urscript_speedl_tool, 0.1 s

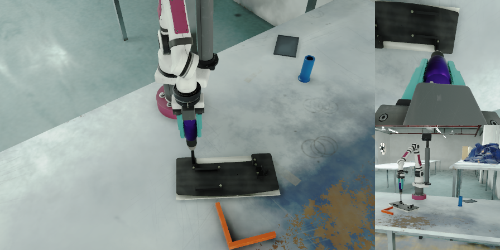R -31 685 558, 1 100 -2, -100 1 -1, 37. Camera 857, -5 76 65, 100 6 0

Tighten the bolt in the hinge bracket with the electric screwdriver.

speedl(in_tool([0.000, 0.000, 0.000, 0.00, 0.00, 0.00]), a=5)
rq_move(255)
